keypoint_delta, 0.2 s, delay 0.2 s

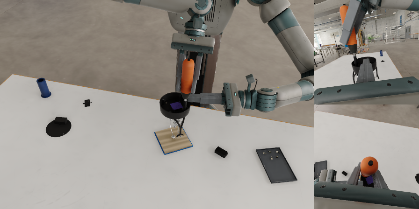R 88 561 674, -15 82 -55, -97 0 25, 36. L 116 649 727, -100 3 8, 8 0 100, 0. Base. Camera 1626, 0 68 73, 100 1 0

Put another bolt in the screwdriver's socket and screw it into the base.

R500505501492500502511500497 L501501500500502500500502500
